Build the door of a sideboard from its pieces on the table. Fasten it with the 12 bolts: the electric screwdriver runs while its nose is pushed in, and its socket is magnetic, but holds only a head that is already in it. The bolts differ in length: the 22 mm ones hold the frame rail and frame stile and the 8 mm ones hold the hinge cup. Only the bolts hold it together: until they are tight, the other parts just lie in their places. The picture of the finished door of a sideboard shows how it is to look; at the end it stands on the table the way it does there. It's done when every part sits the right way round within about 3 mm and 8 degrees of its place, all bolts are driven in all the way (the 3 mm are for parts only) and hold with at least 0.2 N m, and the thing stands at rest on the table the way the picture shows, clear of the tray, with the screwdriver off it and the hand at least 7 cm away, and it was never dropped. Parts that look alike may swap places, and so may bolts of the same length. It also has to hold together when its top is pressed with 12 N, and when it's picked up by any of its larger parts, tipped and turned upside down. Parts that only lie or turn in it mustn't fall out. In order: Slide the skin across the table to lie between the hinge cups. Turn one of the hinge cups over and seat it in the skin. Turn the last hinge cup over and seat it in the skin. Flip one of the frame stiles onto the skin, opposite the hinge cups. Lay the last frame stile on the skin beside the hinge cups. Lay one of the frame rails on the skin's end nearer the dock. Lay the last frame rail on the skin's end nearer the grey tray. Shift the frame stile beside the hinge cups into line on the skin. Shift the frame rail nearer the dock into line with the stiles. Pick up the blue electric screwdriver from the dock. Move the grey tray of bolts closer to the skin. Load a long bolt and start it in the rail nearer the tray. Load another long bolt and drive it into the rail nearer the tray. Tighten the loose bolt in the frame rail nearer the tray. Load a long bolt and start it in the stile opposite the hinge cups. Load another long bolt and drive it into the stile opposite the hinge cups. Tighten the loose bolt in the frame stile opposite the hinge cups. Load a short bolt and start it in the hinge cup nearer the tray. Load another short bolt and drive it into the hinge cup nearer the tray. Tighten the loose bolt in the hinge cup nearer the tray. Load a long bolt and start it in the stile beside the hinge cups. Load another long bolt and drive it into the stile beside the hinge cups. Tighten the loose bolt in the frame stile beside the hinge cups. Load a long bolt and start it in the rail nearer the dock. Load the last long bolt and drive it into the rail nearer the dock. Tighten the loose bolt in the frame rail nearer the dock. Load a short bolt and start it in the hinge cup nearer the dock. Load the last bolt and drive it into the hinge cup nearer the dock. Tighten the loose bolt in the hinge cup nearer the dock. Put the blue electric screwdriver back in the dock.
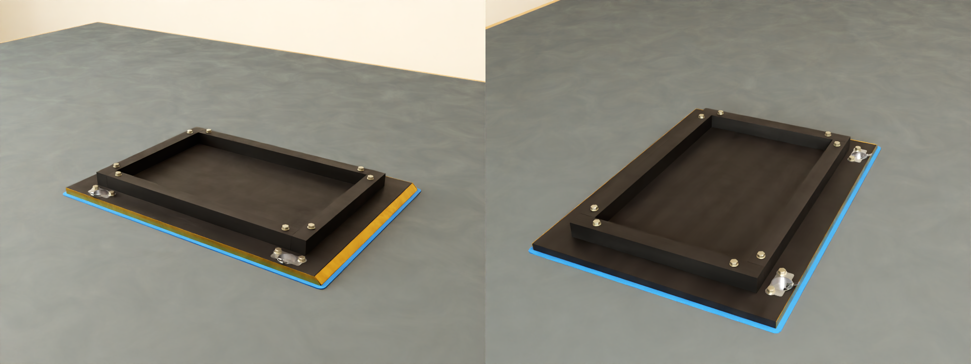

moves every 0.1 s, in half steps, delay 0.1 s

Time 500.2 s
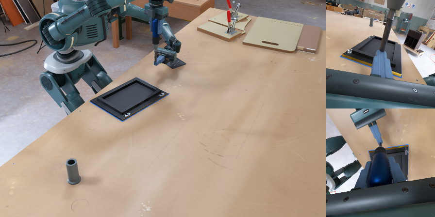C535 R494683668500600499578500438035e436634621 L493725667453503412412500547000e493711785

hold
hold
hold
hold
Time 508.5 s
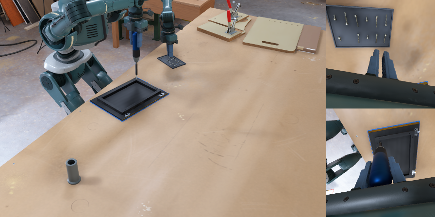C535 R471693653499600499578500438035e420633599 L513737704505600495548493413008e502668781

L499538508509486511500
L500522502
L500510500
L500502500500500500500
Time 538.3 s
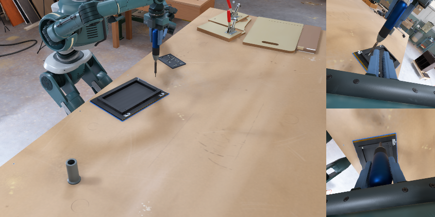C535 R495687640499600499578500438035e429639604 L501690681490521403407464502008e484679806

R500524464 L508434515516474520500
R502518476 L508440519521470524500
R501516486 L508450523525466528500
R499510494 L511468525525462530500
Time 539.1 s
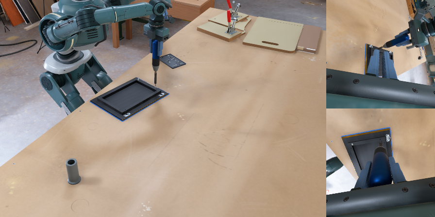C535 R495693633499600499578500438035e428641601 L505674691522555420440443444008e485669805

L505514532527458531500
L503524534527460531500
L503540532527462529500
L503556530525464528500
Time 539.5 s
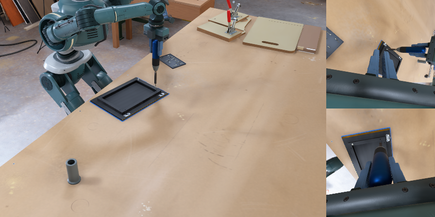C535 R495693633499600499578500438035e428641601 L506679698529576441474447419008e488663800

L503574528525466526500
L503590528523466526500
L501598526523468524500
L499602526523470524500e513508487
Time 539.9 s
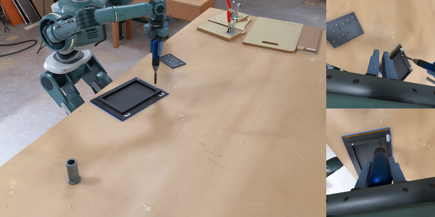C535 R495693633499600499578500438035e428641601 L507696704525589463506460408008e491665797

L499602526522470522500
L499602526522468522500
L499602526521468524500
L499598526520470522500
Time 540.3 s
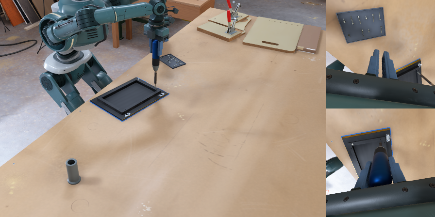C535 R495693633499600499578500438035e428641601 L507718709515597483533479408008e495668793

L498594522520472520500
L498582518516478516500e516514478
L497566514511484513500
L499544508507490507500
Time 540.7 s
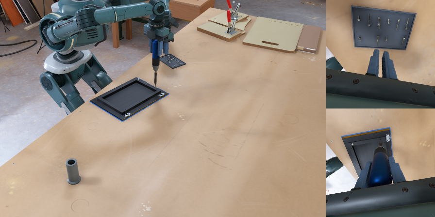C535 R495693632499600499578500438035e428641601 L507737714503600498551497414008e498672789

L498526502
L498512500500498500500
hold
hold
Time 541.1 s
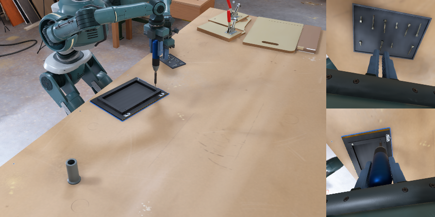C535 R495693633499600499578500438035e428641601 L507743714500600500555500416008e499673788

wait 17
L500500502
R502498502 L502502504
R504500504 L507508505
R505504508 L509514507
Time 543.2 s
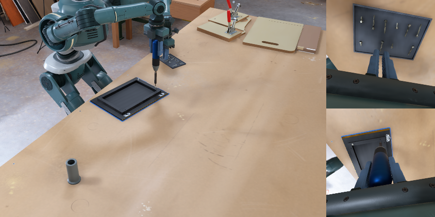C535 R495693633499600499578500438035e428641601 L507743715501600500554500416008e499673789

R505508510 L509518507500498500500
R505508508 L507516505
R502508504 L502514502
R500508500 L500510500
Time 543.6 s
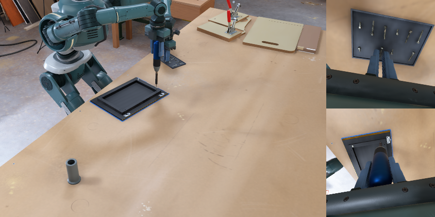C535 R496695634499600499579500438035e429642602 L509746716500600500555500417008e499675789

R500510500 L500508500
R500508500
R498504500
hold
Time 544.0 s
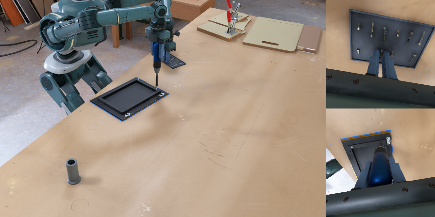C535 R496698634499600499579500438035e430643601 L509748716500600500555500417008e499675789

R500500500
hold
R500498500 L500502500500500500491
hold
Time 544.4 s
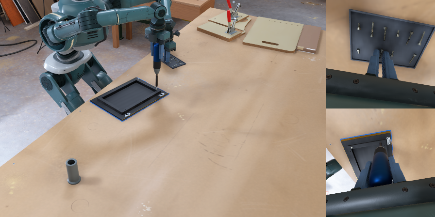C535 R496698634499600499578500438035e430643601 L509748716500600500555500417007e499675789

hold
hold
hold
hold
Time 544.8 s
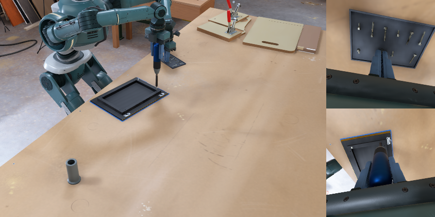C535 R496698634499600499578500438035e429643601 L509748716500600500555500417002e499675789

hold
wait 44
R500500500 L500498500
R500504500 L500490500
R500510500 L500478500
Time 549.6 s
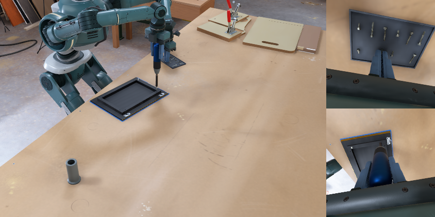C535 R496699634499600499579500438035e430644601 L509747716500600500555500417002e499675789

R500512500 L500470498500502498500
R500510500 L500460496498504496500
R500510500 L499452492493508495500
R498510502 L499444488491514491500
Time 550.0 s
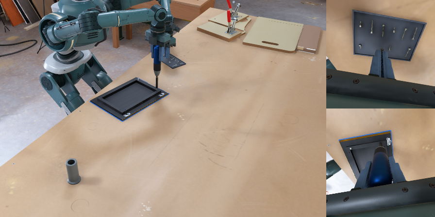C535 R496701634499600499578500438035e430645601 L509739715503600497552496415002e497672791

R500512500 L500438484489518487500
R500512500 L500436482486520485500e487480515
L500436480486520485500
L500436478486520485500
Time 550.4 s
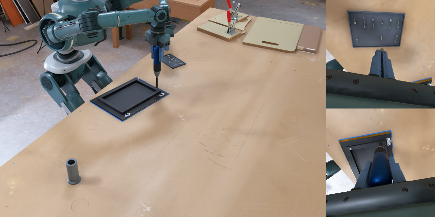C535 R496702634499600499578500438035e430644601 L508724711512598487539483409002e495669794

L500436480486520485500
L500434480486520485500
L498432480486520485500
R500510500 L498432480486520485500
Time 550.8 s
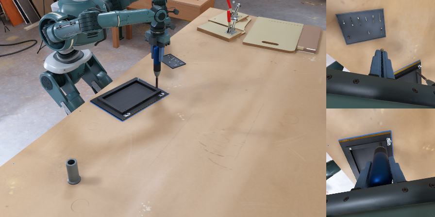C535 R496702634499600499578500438035e430644601 L508710707520595475522470407002e493666796

L500434480484520486500
L500434478484520486500
L500434478486520485500e489484507
Re498502500 L498434480486520485500
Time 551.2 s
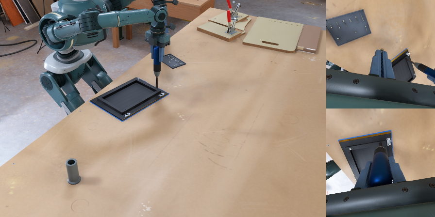C535 R496702634499600499578500438035e430645601 L508696703526589461504459409002e491664797

L498434480486520483500
L498436480486522483500
R500512500 L498444478486522485500
L498456476484522484500
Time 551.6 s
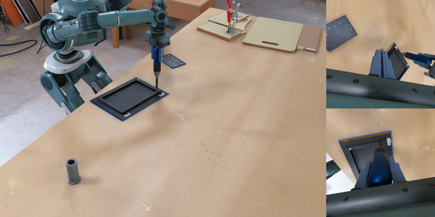C535 R496702634499600499578500438035e430644601 L507682698529581448484451414002e490661798

L496472476482524482500
L495484474482526480500
L495490472482528480500
L495492474480528480500
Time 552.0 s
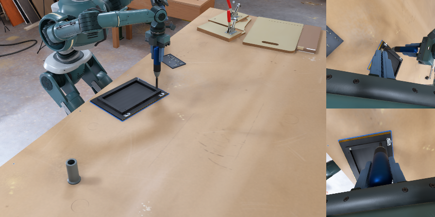C535 R496702634499600499578500438035e430645601 L506677693528569433461444427002e488664801

R500510500 L493492475480528480500
L493492475482526480500
L493490475482526480500
L494490477480528480500
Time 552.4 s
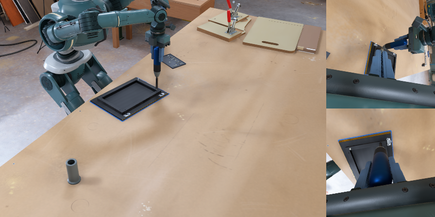C535 R496702634499600499578500438035e430645601 L504675687523554419439443445002e486668804

L494490477480528480500
R500510500 L494492477482526482500
L491496475482526482500
L490510477482526480500
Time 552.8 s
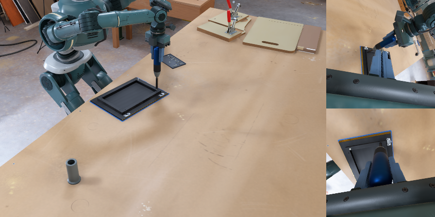C535 R496702634499600499578500438035e430645601 L502674682512540409422447467002e486671805

L492524479484526482500
L492540481484524482500
L492554483484524482500
L492560483484522484500
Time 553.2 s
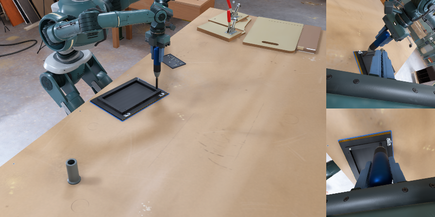C535 R496702634499600499578500438035e430645601 L500682678499528404411456488002e486676804

L492560483484522484500
L492562483486522481500
L492562485484522482500
L492562483484522482500
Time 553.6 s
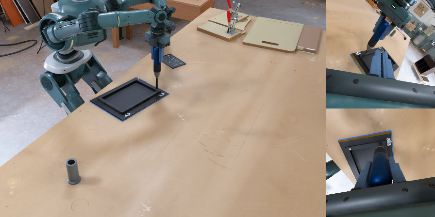C535 R496702634499600499578500438035e430645601 L498695675486517403406467508002e489685801

L492562483484522482500
L490562483486524481500
L490564485486522483500
L490564485484522484500e509554467
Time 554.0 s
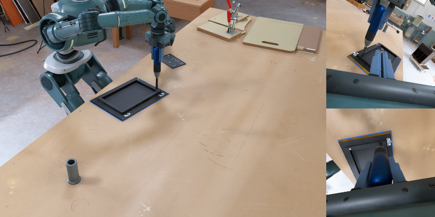C535 R496703634499600499578500438035e430645601 L496708671471509405406481527002e491699795

L490562485484522484500
L490560485486522483500
L491556487488520483500
L493544489491514487500
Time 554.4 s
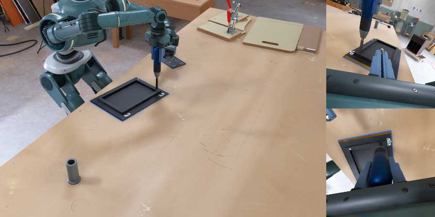C535 R496703634499600499578500438035e430645601 L494721668457503410410496543002e492709787

L495530492493510493500
L498514496
hold
hold
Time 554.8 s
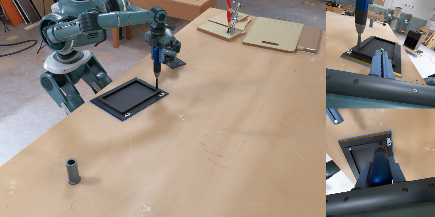C535 R496703634499600499578500438035e430645601 L493725667453502412412500547002e492713785

hold
hold
hold
L500502500500500500508
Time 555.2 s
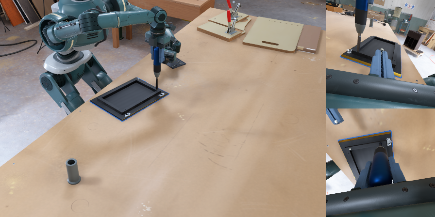C535 R496703634499600499578500438035e430645601 L493725667453502412412500547002e492712785

hold
hold
L502500500
hold
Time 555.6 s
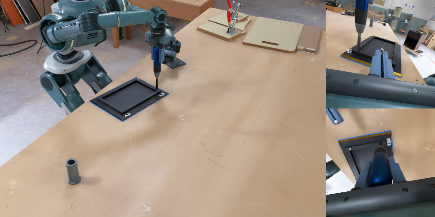C535 R496703634499600499578500438035e430645601 L493725667453502412412500547002e492713785

hold
hold
hold
hold
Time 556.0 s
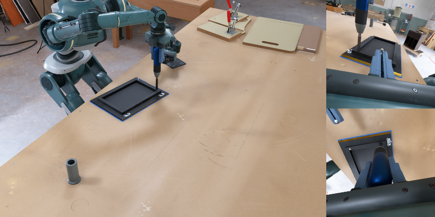C535 R496703634499600499578500438035e430645601 L493725667453502412412500547002e492713785

hold
hold
hold
hold
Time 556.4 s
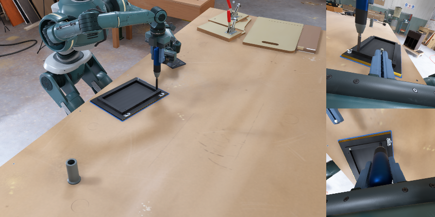C535 R496703634499600499578500438035e430645601 L493725667453502412412500547002e492713785

hold
hold
hold
L500500500
